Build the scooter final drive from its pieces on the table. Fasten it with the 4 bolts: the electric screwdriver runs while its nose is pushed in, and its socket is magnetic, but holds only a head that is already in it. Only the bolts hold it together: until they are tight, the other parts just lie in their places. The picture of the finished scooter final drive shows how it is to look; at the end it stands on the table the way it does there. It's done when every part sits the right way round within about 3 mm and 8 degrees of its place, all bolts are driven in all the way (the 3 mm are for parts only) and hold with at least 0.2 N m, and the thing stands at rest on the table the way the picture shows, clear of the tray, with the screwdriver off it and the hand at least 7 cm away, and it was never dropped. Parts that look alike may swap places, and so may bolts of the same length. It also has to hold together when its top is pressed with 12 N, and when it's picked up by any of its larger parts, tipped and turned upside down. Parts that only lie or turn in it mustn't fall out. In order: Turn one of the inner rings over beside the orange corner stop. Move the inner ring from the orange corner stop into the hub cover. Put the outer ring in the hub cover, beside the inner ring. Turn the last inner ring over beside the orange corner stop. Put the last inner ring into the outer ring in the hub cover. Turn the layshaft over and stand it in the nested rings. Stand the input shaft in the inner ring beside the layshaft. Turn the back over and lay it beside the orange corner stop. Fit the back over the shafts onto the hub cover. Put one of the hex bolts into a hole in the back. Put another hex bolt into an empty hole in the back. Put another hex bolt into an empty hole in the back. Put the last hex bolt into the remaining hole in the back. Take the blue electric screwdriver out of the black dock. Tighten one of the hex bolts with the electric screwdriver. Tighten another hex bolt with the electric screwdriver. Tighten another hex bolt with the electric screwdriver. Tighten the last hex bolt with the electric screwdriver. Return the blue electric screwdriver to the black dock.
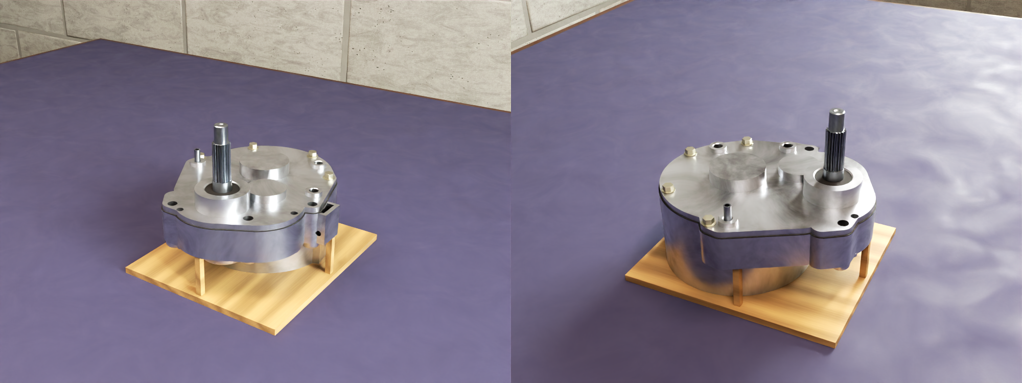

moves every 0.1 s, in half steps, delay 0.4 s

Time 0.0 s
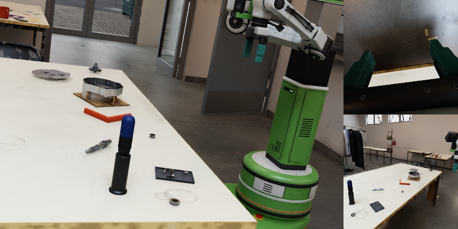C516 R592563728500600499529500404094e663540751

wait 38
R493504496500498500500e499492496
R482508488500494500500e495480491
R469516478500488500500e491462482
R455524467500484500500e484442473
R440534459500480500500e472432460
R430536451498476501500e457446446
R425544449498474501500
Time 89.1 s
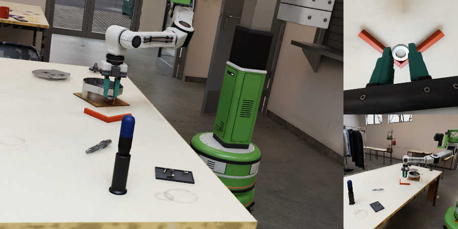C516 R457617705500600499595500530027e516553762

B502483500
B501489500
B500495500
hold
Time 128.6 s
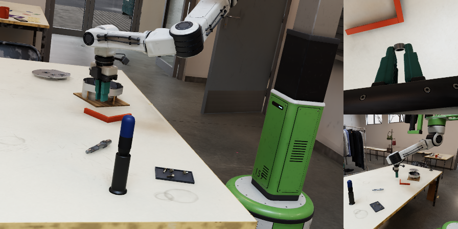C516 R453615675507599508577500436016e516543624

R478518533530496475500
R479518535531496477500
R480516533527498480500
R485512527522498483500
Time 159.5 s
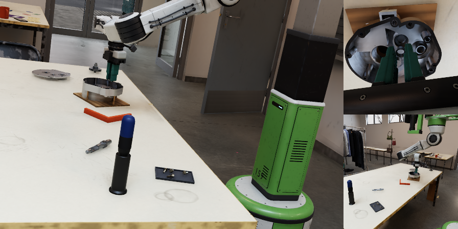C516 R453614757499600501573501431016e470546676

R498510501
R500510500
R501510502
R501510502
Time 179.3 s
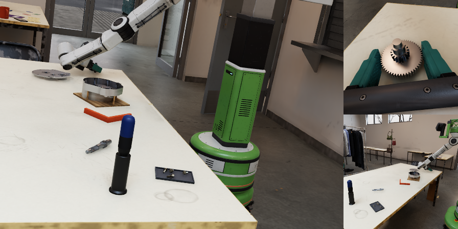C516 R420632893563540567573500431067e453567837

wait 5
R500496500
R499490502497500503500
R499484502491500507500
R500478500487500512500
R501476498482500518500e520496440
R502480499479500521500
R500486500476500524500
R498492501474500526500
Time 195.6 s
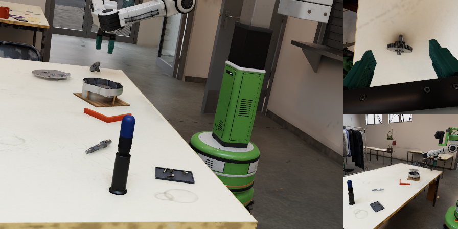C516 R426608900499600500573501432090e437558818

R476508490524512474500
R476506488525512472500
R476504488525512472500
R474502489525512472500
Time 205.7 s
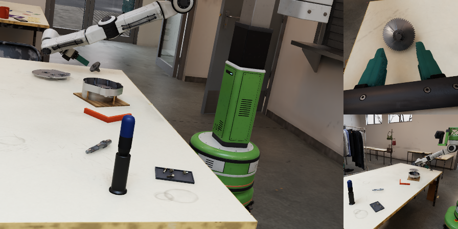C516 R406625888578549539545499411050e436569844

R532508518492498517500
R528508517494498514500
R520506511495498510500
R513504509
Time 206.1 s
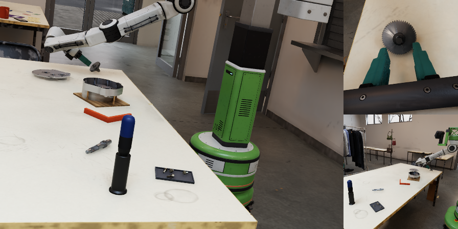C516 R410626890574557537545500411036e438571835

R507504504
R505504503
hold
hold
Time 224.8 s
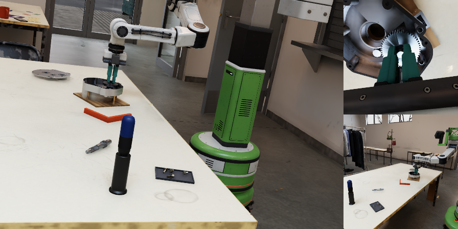C516 R453616756498600501598502519011e536552767

hold
hold
hold
hold
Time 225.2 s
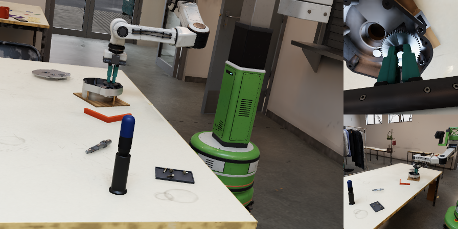C516 R453616756497600501598503519011e536553767

hold
hold
hold
R502496499499500498500
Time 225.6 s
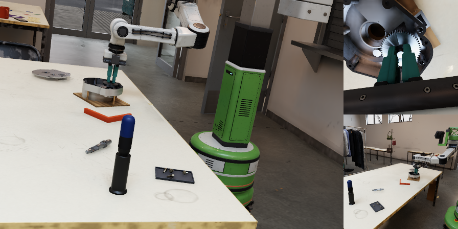C516 R453616756497600501598503519011e536553767

hold
R500496500
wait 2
R498498501
R500500500
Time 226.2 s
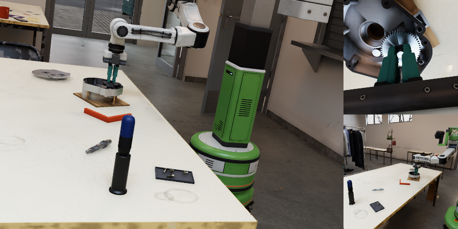C516 R453616756498600500598502519011e536552767

R501502502
R502504501
R501506502
R501508502
R501510502
R500498500
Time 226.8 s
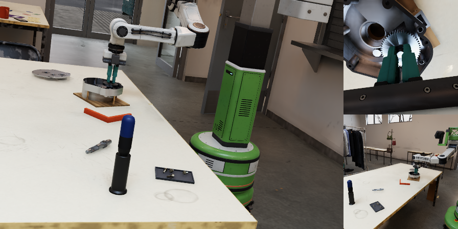C516 R453616756498600500598502519011e536552767

hold
hold
R501498502
hold
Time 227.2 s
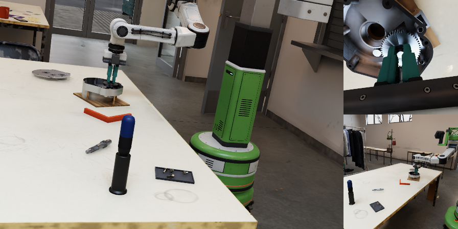C516 R453616756498600500598502519011e536553767

hold
hold
hold
hold
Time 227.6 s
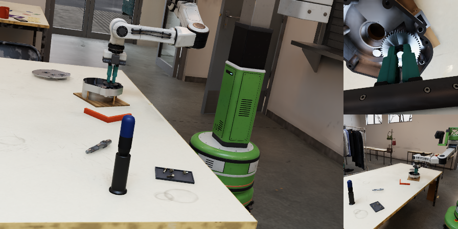C516 R453616756498600500598502519011e536553767

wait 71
R502500499
hold
hold
R502500499
R502502501
hold
hold
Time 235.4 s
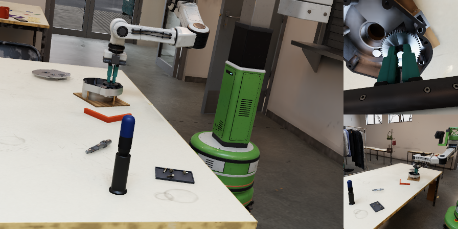C516 R453616756498600500598502519011e536553767

R498496499
hold
hold
hold
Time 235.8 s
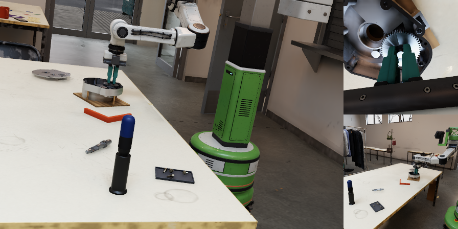C516 R453617757498600500598502519011e536553767

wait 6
R502498499
R502500499
R500502500
R500502500
R500502500
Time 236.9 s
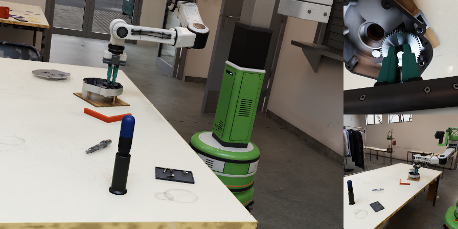C516 R453616756498600500598502519011e536553767

R500502500
hold
R500500500
hold
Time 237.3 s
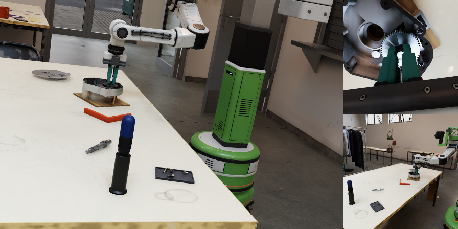C516 R453617756498600500598502519011e536554767

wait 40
R500502500500500500514
R500502500500500500509
hold
hold
hold
hold
R501498502
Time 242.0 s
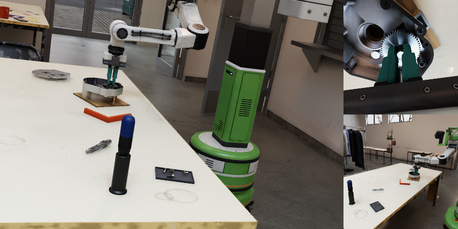C516 R453618756498600500598502519011e536554767

R501494502
R500484500
R500470500
R500458500
R500452500
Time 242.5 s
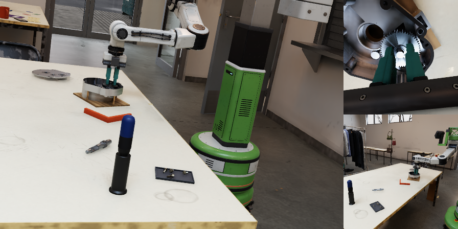C516 R453618756498600500598502519020e536554767

R498452501e500472492
R498460501
R500474500
R500488500
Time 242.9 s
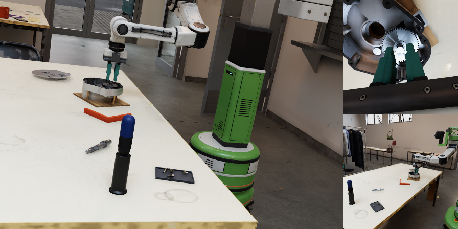C516 R453611756498600500598502519020e536550766

hold
hold
hold
hold
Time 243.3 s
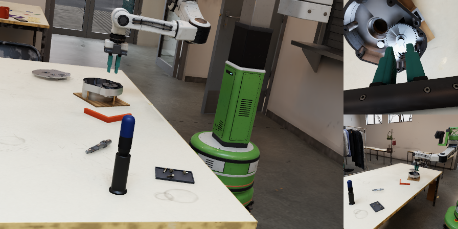C516 R453605756498600500598502519020e536547765

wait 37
B500501500
B500504500
B500508500
B500512500
B500515500
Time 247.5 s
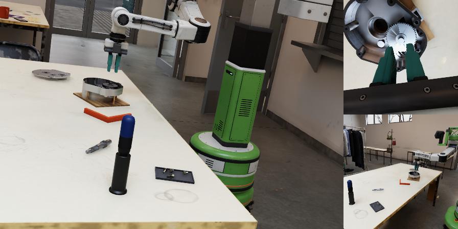C516 R453604756498600500598502519020e536547765

B500519500
B500523500
B500526500
B500529500
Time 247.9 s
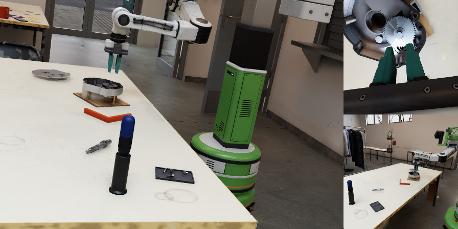C516 R454604752498600500598502519020e537547760

B500533500
B500537500
B500539499
B500541499
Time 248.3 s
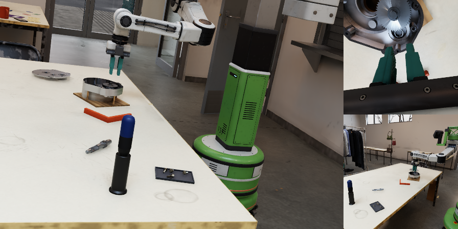C516 R457604743498600500598502519020e539547753

B499544500
B499547500
B500550500
B500551500
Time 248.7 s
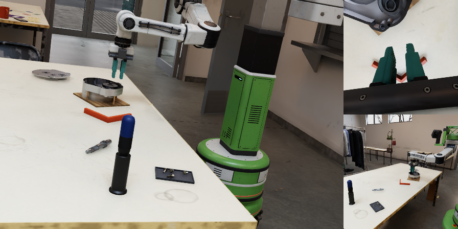C516 R462604725498600500598502519020e545547733

B500553500
B500554500
B500555499
B500557499
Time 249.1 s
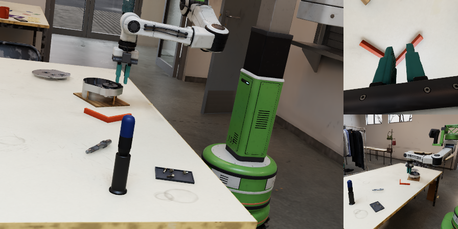C516 R467604707498600500598502519020e550547718

B500558500
B500558500
B499558500
B499558500
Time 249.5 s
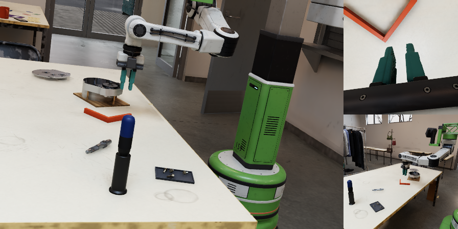C516 R475604682498600500598502519020e558547690

B500558500
B500557500
B500557499
B500556499
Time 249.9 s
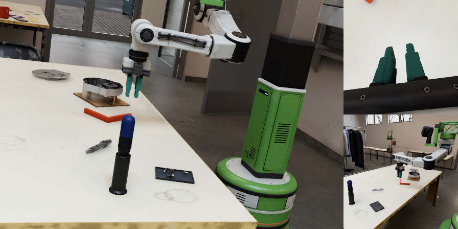C516 R481604660498600500598502519020e563547672

B500554500
B500553500
B499551500
B499549500
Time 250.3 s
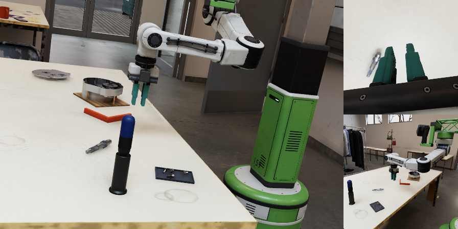C516 R489604633498600500598502519020e572547642

B500547500
B500545500
B500542500
B500540499
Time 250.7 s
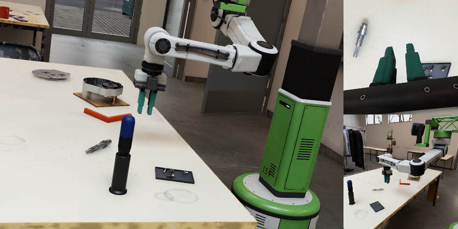C516 R494604615498600500598502519020e577547625

B500537499
B500533500
B500530500
B500527500
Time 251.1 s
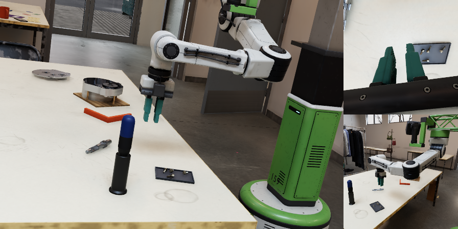C516 R500604596498600500598502519020e582547606

B500524500
B500520500
B500516500
B500512500
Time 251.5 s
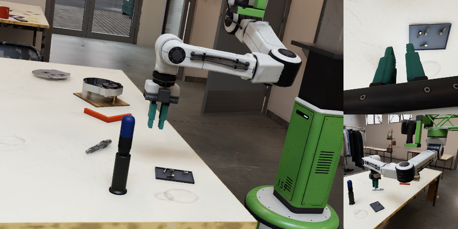C516 R503604583498600500598502518020e586547592

B500508500
B500505500
hold
hold
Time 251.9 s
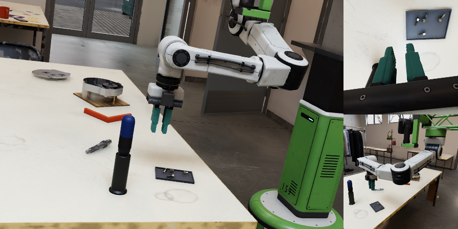C516 R506604575498600500598502518020e589547584

hold
hold
hold
hold
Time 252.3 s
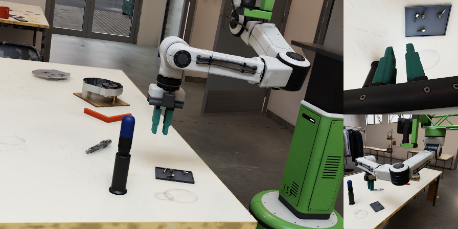C516 R506604573498600500598502518020e589547581

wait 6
R499500502500500500540
R491504507504504501500
R482508516507508502500
R470512525511512501500
R457518533517516501500
R446524543523522502500
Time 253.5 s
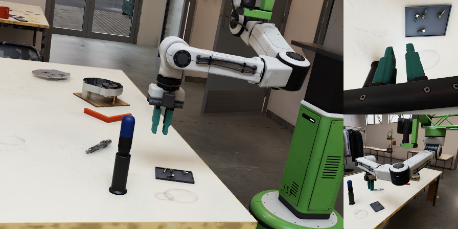C516 R506604574498600501598502518020e589547581

R441528548525526501500
R438528551525526499500
R438526551525526499500e421518506
R440526551526526497500
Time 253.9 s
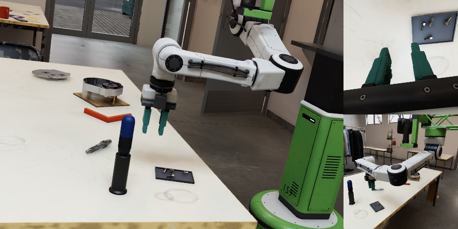C516 R500607578498600509599501510040e583550581

R441526548526526497500
R441528550526526495500
R441526550524526495500
R441524550523526493500
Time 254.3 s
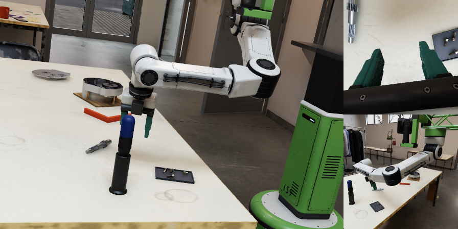C516 R487613588502596527600501492060e568555582

R445522547523526491500
R451518541521522492500
R460514534515518494500
R472512525509512495500
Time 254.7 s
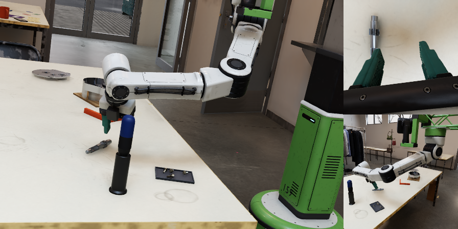C516 R475618599512589543596500473060e549559586

R482508516505508496500
hold
hold
hold
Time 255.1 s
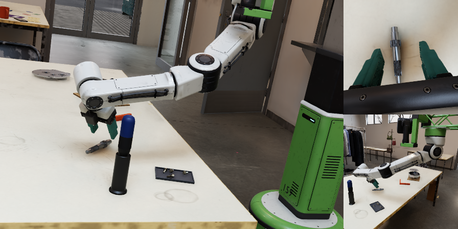C516 R464623608526581553590499456060e526560596

hold
hold
hold
hold
